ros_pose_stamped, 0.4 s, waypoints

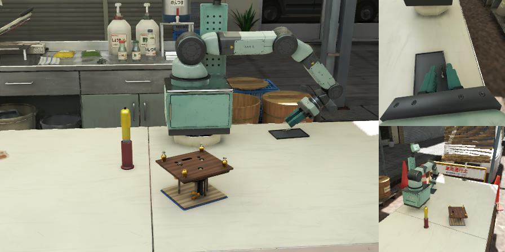R -53 410 46, -1 -77 -64, -99 -10 14, 26. Camera 1838 -211 707, -94 9 -33, 9 100 1
pose: {position: {x: -0.0532, y: 0.4097, z: 0.0461}, orientation: {x: 0.690, y: -0.586, z: 0.271, w: 0.328}}
gripper: {position: 0.0259}

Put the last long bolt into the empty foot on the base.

pose: {position: {x: -0.0537, y: 0.4100, z: 0.0204}, orientation: {x: 0.704, y: -0.568, z: 0.272, w: 0.328}}
gripper: {position: 0.0159}
